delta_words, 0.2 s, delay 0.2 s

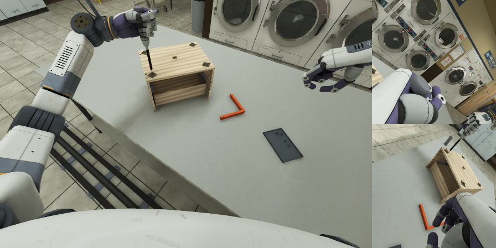R 366 291 327, -1 100 0, -91 -1 42, 2, tips 18 34 106, 18 60 108, 6 43 74, -10 40 66, -21 39 60. L -83 191 515, 89 0 -45, -45 6 -89, 0, tips 34 -65 101, 20 -40 66, 6 -38 67, -9 -33 63, -22 -32 60. Base. Camera 584, 0 81 58, 100 0 0

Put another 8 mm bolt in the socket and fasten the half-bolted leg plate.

R right 0 tipaway 0 open 1t500500500i500500500m500500500r500500500l501500499 L down 5 tipaway 0t499498499i501493489m500492490r499489492l499490489 B500500500
